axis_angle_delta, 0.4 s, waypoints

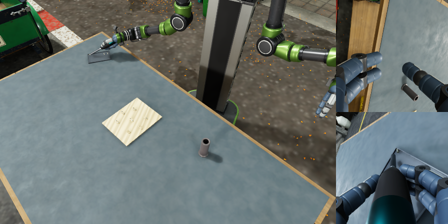R 226 -682 76, 44 -77 -47, -76 -4 -65, 21, tips 0 -21 145, 12 17 146, -12 18 146. L 400 541 257, 54 -8 -84, 82 -15 55, 26, tips 0 22 146, 12 -21 147, -12 -21 147. Base. Camera 1194 251 992, -56 -28 -78, -44 90 0

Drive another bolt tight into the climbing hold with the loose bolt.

right position: -0.1 0.8 -1.0; rotation: -0.40 -0.58 -0.71 6.3; gripper: 0.7; thumb: 0.0 2.0 -0.7; index: 0.0 -1.6 -0.6; middle: 0.0 -1.9 -0.8
left position: 0.0 0.0 0.0; gripper: 2.5; thumb: 0.0 -0.1 0.0; index: 0.0 0.1 0.0; middle: 0.0 0.0 0.0
base: 0.0 0.0 0.0
